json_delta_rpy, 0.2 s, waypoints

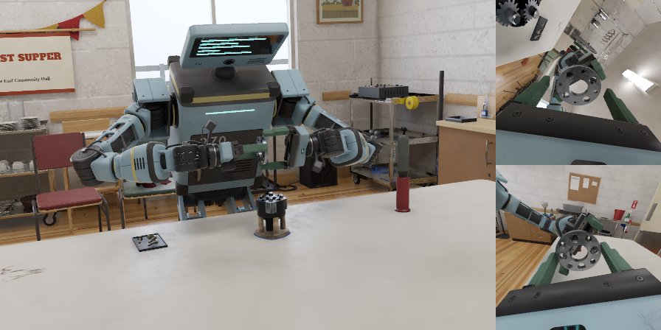R 480 -10 991, 0 100 0, 93 0 36, 80. L 479 11 991, 0 -100 0, 41 0 91, 102. Base. Camera 1865 -479 1247, -94 29 -20, 31 95 -5

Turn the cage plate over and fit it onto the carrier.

{"right": {"position": {"x": -0.3, "y": -0.1, "z": 0.5}, "rotation": {"roll": 0.1, "pitch": 0.0, "yaw": 0.0}, "grip": 0.64}, "left": {"position": {"x": 0.0, "y": -1.0, "z": 0.0}, "grip": 0.57}, "base": {"forward": 0.0, "left": 0.1, "turn_left": 0.0}}
